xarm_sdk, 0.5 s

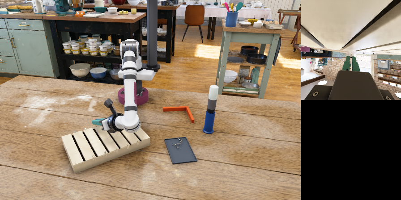R 359 -55 829, -45 -80 -39, 86 -50 3, 6. Camera 1113 360 1376, -86 -20 -47, -23 97 0
arm.set_servo_cartesian([359.5, -54.6, 829.4, 175.8, 66.9, 55.9])
arm.set_gripper_position(66)

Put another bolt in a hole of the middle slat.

arm.set_servo_cartesian([359.3, -54.5, 825.6, 175.6, 66.7, 55.8])
arm.set_gripper_position(0)
